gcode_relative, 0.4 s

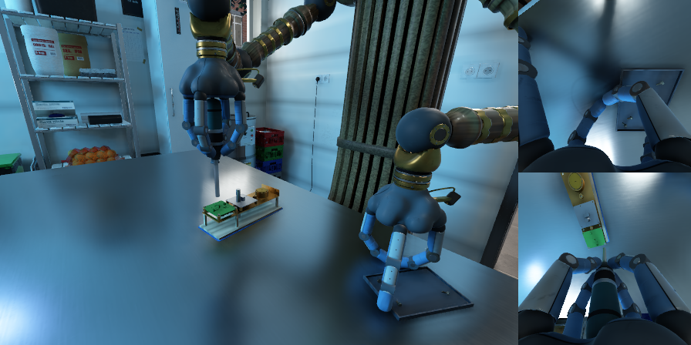R 711 44 229, 0 0 -100, 77 63 0, 24, tips 0 -21 178, 21 0 178, -1 23 178, -23 -1 178. L 458 351 3, 0 0 -100, -34 94 0, 0, tips 0 9 164, 146 0 157, 0 -10 164, -146 0 158. Base. Camera 945 519 345, -57 -76 -32, -80 60 1

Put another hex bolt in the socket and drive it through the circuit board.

T1 G91 G1 X0.0 Y0.0 Z0.0 A0.0 B0.0 C0.0 S9.4
T2 M100 (thumb) 0.0 1.0 -0.9
T2 M100 (index) -3.0 0.0 2.8
T2 M100 (middle) 0.0 -0.7 -1.0
T2 M100 (ring) 4.4 0.0 3.9
